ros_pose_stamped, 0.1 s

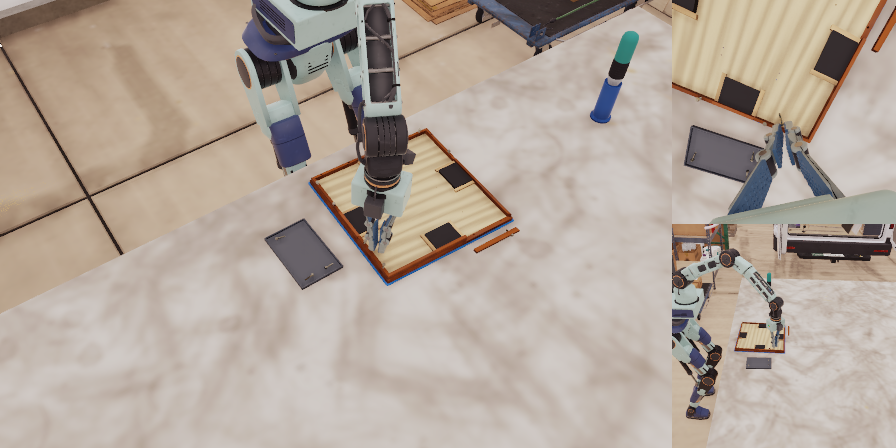R 588 -233 56, 0 0 -100, 82 58 0, 6. Base. Camera 1214 -738 1099, -53 34 -78, 56 83 -1
pose: {position: {x: 0.5881, y: -0.2332, z: 0.0557}, orientation: {x: -0.459, y: -0.888, z: 0.000, w: 0.000}}
gripper: {position: 0.0060}
base: {forward: 0.0000, left: 0.0000, turn_left: 0.000}

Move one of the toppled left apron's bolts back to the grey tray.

pose: {position: {x: 0.5689, y: -0.2600, z: 0.0567}, orientation: {x: -0.516, y: -0.856, z: 0.000, w: 0.000}}
gripper: {position: 0.0000}
